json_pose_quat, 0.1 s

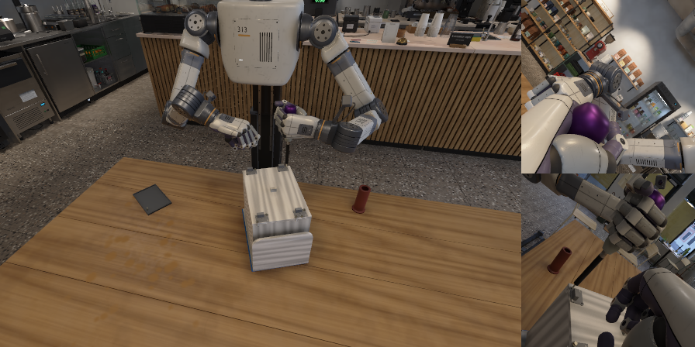R 449 41 270, 0 34 -94, 2 94 34, 3, tips 18 34 106, 19 61 108, 6 43 74, -10 40 66, -21 40 59. L 368 120 383, -72 -69 10, -69 71 -8, 0, tips 36 -65 101, 20 -36 71, 5 -35 70, -9 -32 63, -22 -31 61. Base. Camera 1104 223 712, -77 -16 -62, -21 98 0
{"right": {"position": [0.449, 0.041, 0.270], "rotation": [0.001, 0.008, 0.985, 0.171], "gripper": 0.003, "thumb": [0.018, 0.034, 0.106], "index": [0.019, 0.061, 0.108], "middle": [0.006, 0.043, 0.074], "ring": [-0.010, 0.040, 0.066], "little": [-0.021, 0.040, 0.059]}, "left": {"position": [0.368, 0.120, 0.383], "rotation": [0.676, 0.224, -0.633, 0.304], "gripper": 0.000, "thumb": [0.036, -0.065, 0.101], "index": [0.020, -0.036, 0.071], "middle": [0.005, -0.035, 0.070], "ring": [-0.009, -0.032, 0.063], "little": [-0.022, -0.031, 0.061]}, "base": [0.000, 0.000, 0.000]}

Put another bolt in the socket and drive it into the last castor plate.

{"right": {"index": [0.019, 0.060, 0.108], "middle": [0.006, 0.044, 0.075]}, "left": {"position": [0.367, 0.122, 0.382], "rotation": [0.674, 0.224, -0.635, 0.303], "thumb": [0.034, -0.069, 0.099], "index": [0.022, -0.042, 0.053], "middle": [0.006, -0.045, 0.056], "ring": [-0.010, -0.041, 0.056], "little": [-0.022, -0.041, 0.049]}}
